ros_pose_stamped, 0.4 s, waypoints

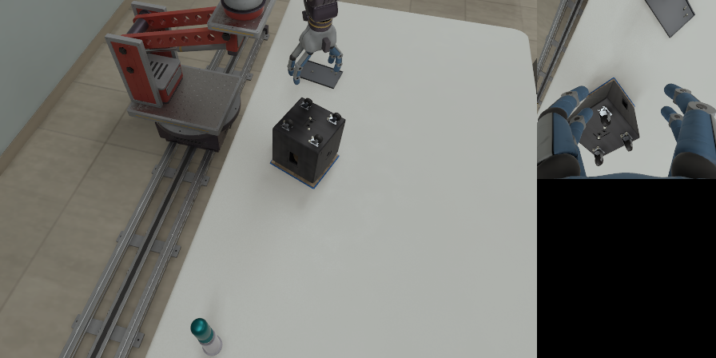R 667 -458 243, 0 4 -100, 79 62 3, 106, tips 18 -61 147, 18 61 147, -18 61 147, -18 -61 147. Base. Camera 777 -1320 1001, -15 52 -84, 96 27 0
pose: {position: {x: 0.6673, y: -0.4582, z: 0.2428}, orientation: {x: -0.438, y: -0.899, z: -0.019, w: 0.010}}
gripper: {position: 0.1063}
thumb: {thumb_x: 0.0183, thumb_y: -0.0611, thumb_z: 0.1468}
index: {index_x: 0.0184, index_y: 0.0612, index_z: 0.1473}
middle: {middle_x: -0.0184, middle_y: 0.0611, middle_z: 0.1471}
ring: {ring_x: -0.0184, ring_y: -0.0613, ring_z: 0.1472}
base: {forward: 0.0000, left: 0.0000, turn_left: 0.000}

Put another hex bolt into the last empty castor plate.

pose: {position: {x: 0.6587, y: -0.3657, z: 0.2204}, orientation: {x: -0.619, y: -0.783, z: -0.045, w: 0.027}}
gripper: {position: 0.0827}
thumb: {thumb_x: 0.0183, thumb_y: -0.0509, thumb_z: 0.1469}
index: {index_x: 0.0184, index_y: 0.0453, index_z: 0.1467}
middle: {middle_x: -0.0184, middle_y: 0.0437, middle_z: 0.1460}
ring: {ring_x: -0.0184, ring_y: -0.0453, ring_z: 0.1467}
